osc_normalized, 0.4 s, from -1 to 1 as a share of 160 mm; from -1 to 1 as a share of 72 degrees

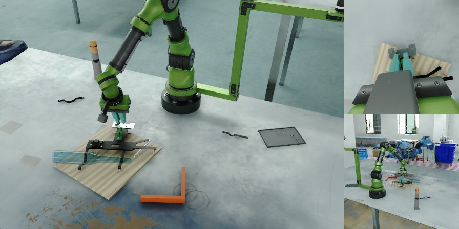R 283 -122 76, -33 -9 -94, -29 96 1, 11. Camera 1054 430 787, -73 -33 -60, -41 91 0

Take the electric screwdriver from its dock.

[-0.171, -0.276, 0.336, 0.015, -0.020, 0.117, 0.54]
